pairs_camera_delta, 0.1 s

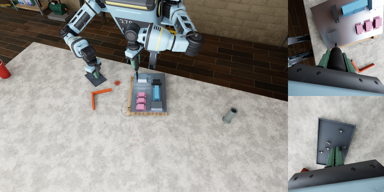R -332 -140 1160, 2 59 81, 41 -74 53, 2. L -49 -192 986, 4 60 80, -55 68 -48, 37. Base. Camera 857, -3 -59 -81

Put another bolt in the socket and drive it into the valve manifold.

R: position x=+0 y=+1 z=+1 grip=-2 | L: position x=+0 y=+2 z=+3 rotation rx=+0.1 ry=+0.0 rz=+0.1 grip=-10 | base forward=+0 left=+0 turn_left=+0.0
